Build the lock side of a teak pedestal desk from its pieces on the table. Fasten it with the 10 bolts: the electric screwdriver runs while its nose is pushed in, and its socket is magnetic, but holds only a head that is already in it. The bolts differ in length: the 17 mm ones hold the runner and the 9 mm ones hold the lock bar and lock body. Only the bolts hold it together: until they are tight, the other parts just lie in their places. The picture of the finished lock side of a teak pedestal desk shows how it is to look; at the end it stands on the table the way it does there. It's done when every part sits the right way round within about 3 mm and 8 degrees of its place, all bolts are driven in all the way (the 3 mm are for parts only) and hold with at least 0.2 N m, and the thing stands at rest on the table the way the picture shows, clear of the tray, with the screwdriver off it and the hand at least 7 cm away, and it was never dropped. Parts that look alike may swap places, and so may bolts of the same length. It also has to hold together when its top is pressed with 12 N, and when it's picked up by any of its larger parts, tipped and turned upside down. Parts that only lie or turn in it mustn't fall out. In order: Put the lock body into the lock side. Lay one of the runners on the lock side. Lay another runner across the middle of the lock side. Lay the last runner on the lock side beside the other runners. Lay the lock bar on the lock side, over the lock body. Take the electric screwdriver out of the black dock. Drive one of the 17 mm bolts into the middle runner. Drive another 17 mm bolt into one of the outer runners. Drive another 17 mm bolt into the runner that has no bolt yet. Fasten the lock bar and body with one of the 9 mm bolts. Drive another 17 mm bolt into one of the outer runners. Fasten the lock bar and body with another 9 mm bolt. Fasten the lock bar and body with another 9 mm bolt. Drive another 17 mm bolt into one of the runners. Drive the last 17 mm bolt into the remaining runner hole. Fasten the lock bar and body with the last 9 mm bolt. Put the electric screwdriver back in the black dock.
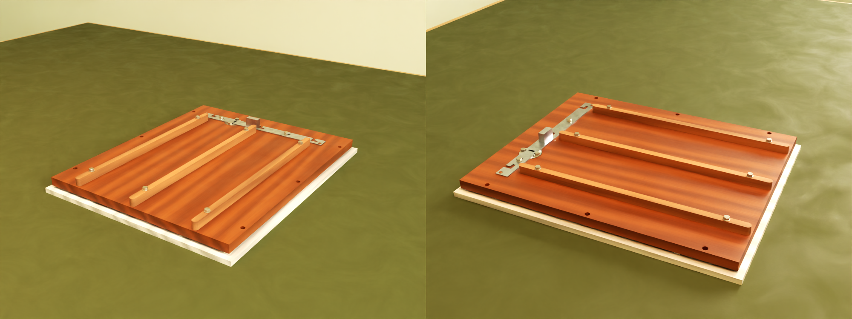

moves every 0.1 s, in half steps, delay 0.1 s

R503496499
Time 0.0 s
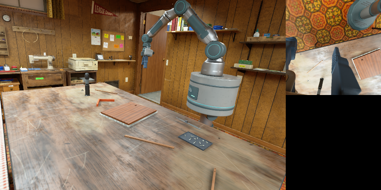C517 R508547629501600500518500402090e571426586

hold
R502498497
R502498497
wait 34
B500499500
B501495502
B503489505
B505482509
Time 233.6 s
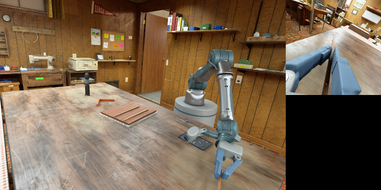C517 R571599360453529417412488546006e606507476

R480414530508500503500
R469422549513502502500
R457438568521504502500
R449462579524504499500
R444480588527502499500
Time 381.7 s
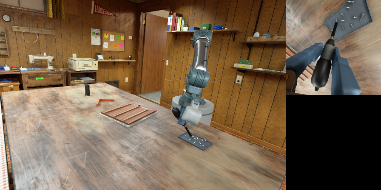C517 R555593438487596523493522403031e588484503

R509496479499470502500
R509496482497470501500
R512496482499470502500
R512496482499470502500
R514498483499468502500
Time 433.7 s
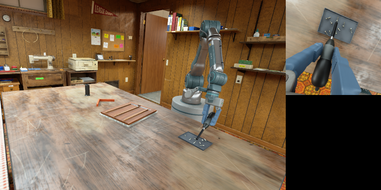C517 R592598452484597482429501570031e605466529

R493500496
R495500497
R496500499
R497498501
R499498502
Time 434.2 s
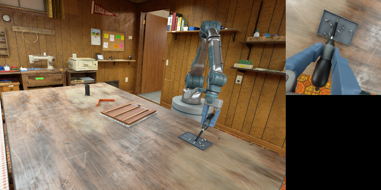C517 R590599451484597482429501570031e605467527

R500498500
R502498501
R501498503
R501498503
R499498502
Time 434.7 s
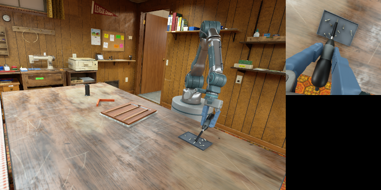C517 R590600451484597482429501570031e605467527

R499498502
R499498502
R499498502
R499500502
R499500502
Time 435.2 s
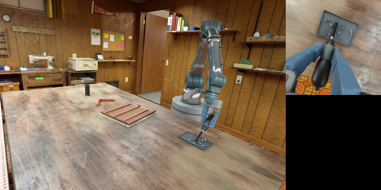C517 R590600450484597482429501570031e604467526

hold
R501494503
hold
hold
hold
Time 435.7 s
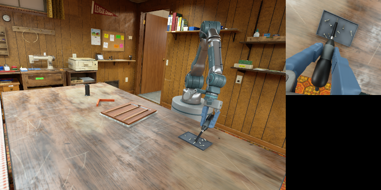C517 R590600450484597482429501570031e604467526

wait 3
R501496503
hold
R500498500
R497498498
R495498497
R494498498
hold
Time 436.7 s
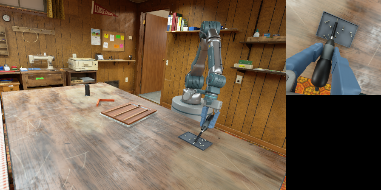C517 R589601449483597482429501570031e604468525

R497496501
hold
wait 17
R500496500
hold
R500494500
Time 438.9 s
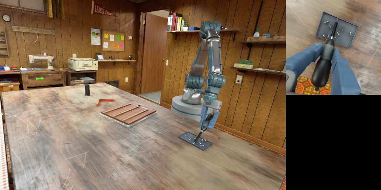C517 R589600449484597482429501570031e604468525

R500494500
hold
R500494500
R500496500496500502500
R502496501495500504500
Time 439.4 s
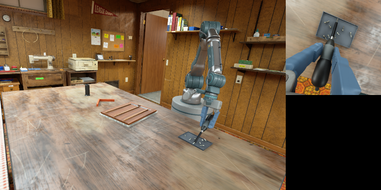C517 R589600449484597482429501570031e604468525

R502498501494500506500
R501500503493500507500
R501502503494500506500
R501502503494500506500
R501502503495500504500
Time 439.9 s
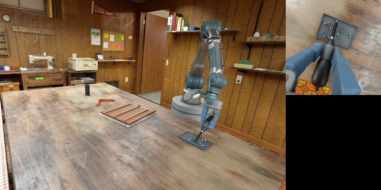C517 R589601449479595478429501570031e605467526

R501500503495500504500
hold
hold
hold
hold
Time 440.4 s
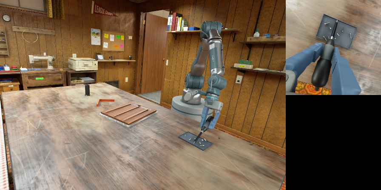C517 R589602449477594476429501570031e606467526

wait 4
R501494503
R502494504
R504492505
R504492505
R506492506
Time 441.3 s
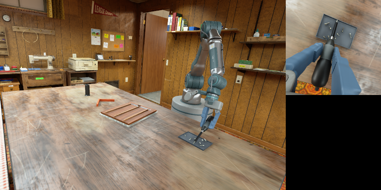C517 R590601450477594475429501570031e606467527

R506494509
R504492512
R503492514
R500492514
R499492512
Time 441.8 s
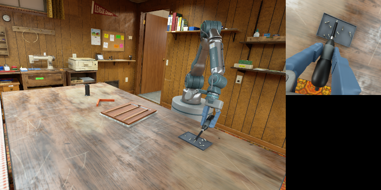C517 R590600452477594475429501570031e606466529

hold
hold
R501496503
hold
hold
hold
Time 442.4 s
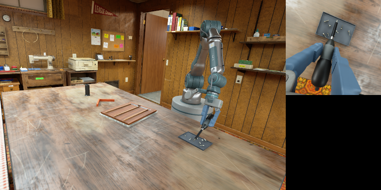C517 R590600453477594475429501570031e606466529

hold
hold
hold
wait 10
R501482503
R499466502497502501500
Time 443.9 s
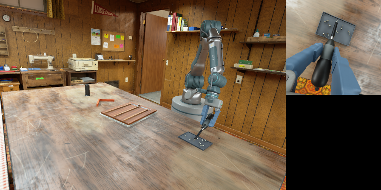C517 R590600453477594476429501570031e606465530

R494448508496506499500
R487442520495512497500
R473448537494520494500
R462460549497528491500
R455470556502532489500
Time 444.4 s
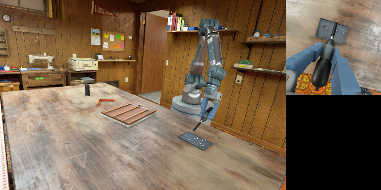C517 R586588457477594474437506577031e605461544

R453474555503536488500
R452478550504540486500
R450480546504542483500
R445478543502544482500
R441476542501548481500
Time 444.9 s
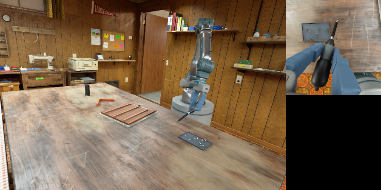C517 R573582471484597485472510595031e603459552

R434474540500550478500
R430474540498552477500
R424476541497552476500
R423476540494554477500
R417478541492554476500
